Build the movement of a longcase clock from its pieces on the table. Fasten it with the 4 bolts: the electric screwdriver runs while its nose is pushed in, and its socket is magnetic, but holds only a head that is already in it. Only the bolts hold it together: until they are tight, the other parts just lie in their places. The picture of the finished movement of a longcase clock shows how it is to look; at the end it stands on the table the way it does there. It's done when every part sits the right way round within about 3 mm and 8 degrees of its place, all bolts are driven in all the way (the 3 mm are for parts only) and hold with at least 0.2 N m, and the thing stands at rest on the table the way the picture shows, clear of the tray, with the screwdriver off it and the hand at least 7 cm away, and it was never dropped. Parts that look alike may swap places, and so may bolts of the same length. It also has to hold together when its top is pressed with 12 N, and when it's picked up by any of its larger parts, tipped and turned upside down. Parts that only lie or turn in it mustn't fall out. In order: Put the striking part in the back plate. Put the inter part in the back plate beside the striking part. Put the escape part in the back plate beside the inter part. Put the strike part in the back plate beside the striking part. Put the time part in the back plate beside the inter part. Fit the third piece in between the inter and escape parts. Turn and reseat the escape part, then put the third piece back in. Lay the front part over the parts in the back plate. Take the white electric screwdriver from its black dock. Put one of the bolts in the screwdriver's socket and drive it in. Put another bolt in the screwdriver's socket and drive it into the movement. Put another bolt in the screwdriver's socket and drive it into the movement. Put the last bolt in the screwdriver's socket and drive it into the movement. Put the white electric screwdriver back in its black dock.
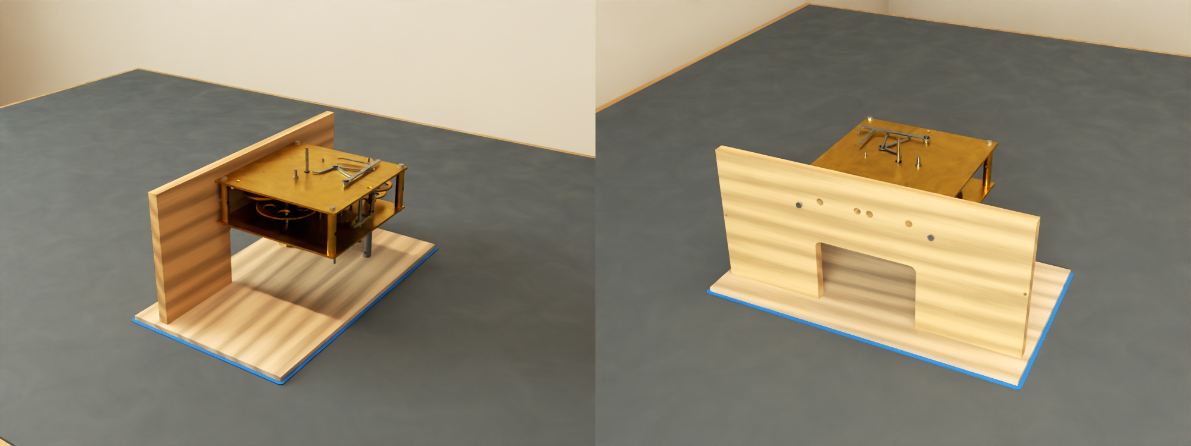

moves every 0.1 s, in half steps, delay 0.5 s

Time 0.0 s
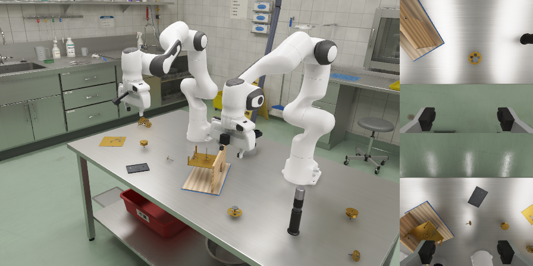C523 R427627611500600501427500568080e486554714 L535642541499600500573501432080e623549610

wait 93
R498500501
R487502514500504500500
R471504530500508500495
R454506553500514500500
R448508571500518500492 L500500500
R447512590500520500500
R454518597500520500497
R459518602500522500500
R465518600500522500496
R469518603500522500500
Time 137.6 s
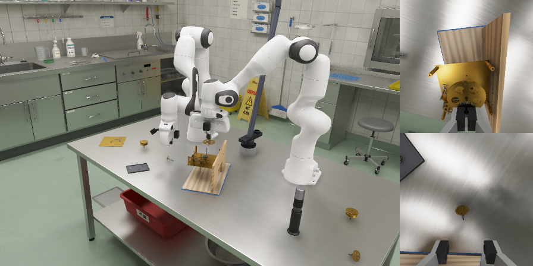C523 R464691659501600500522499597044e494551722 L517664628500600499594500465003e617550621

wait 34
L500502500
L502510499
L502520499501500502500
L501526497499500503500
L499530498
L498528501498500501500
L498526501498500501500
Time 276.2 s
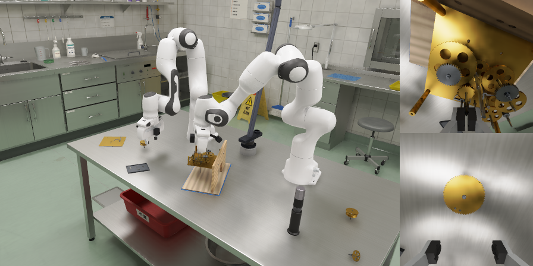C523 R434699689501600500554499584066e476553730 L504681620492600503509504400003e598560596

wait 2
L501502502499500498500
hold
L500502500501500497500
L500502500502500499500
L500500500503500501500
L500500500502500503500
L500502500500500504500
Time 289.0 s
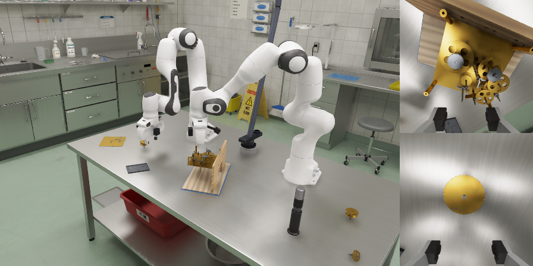C523 R434699689501600500554499584066e476553730 L504671621501600501509501400050e602556608

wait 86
L505492493500494500500
L512480481500486500505
L525466467500474500500
L535458457500466500503
L549454445500458500500
L562454439500452500500
L571458435499450498500
L574466435499452498503
L576474436499452498500
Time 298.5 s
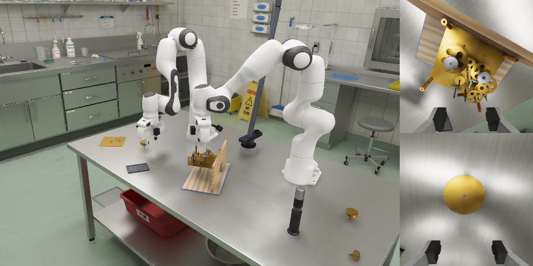C523 R434699689501600500554499584066e476553730 L507666616500600501522501403055e606554611

L580476439499450498505
L584478441499450498500
L583480444499452498500
L582486442499452498500
L583490439499450498503
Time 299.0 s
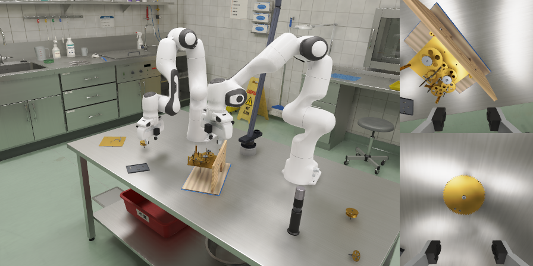C523 R434699689501600500554499584066e476553730 L524656600499600501561501421053e624549627

L586496440499450498500
L588498444499452498500
L589502445501452497500
L590502447499450498500
L590504447499450498500
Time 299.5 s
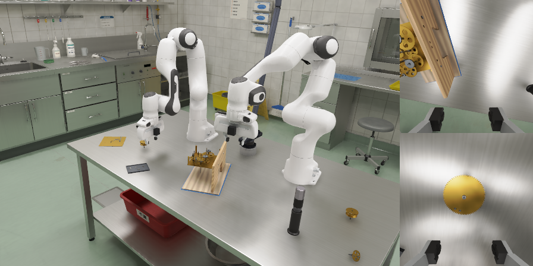C523 R434699689501600500554499584066e476553730 L546651584499600500590501457061e639551640

L589506445499452498504e486514533
L588510444501452497500
L586512445499450498505
L587516446499450498500
L588518448499452498500
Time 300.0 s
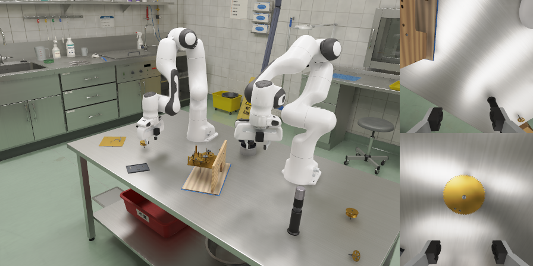C523 R434699689501600500554499584066e476553730 L569651570499600500600501501061e645556651

L590522452499452498500
L590526452498450497500
L591532453500450496500
L590536456499450498500
L587540458499452498500
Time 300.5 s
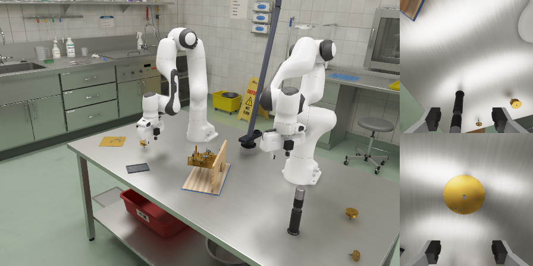C523 R434699689501600500554499584066e476553730 L592654556499600500589501545066e640558656

L585544459499452498500
L583550460499450498500
L582556463499450498500
L580564466499452498500
L577570470499452498500
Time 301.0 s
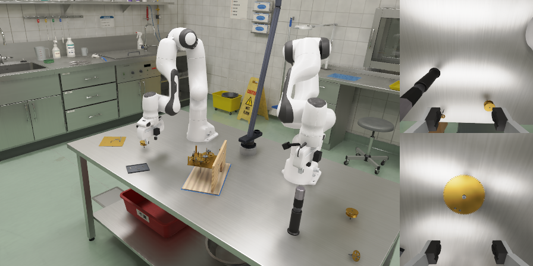C523 R434699689501600500554499584066e476553730 L615661544499600500560501580066e630554649

L570576474499450498500
L564578480499452498500
L553578484499458498500
L541574488499466498500
L525566495499478498500
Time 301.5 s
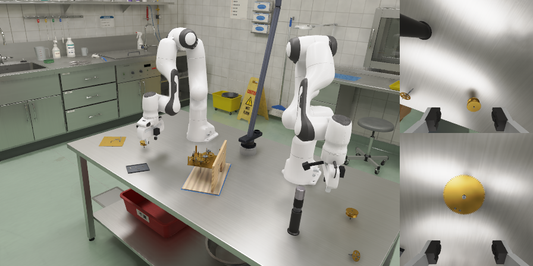C523 R434699689501600500554499584066e476553730 L636675534499600500519500598066e628549625

L511552499
L502532499
L500514500
hold
hold
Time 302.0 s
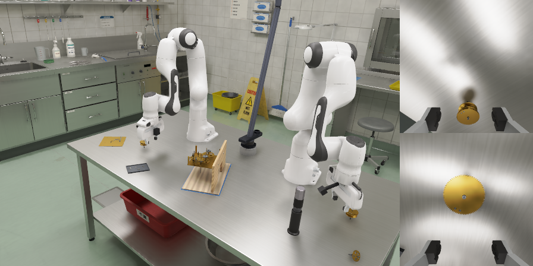C523 R434699689501600500554499584066e476553730 L650694530500600500481500598066e639551597

hold
hold
hold
hold
hold
hold
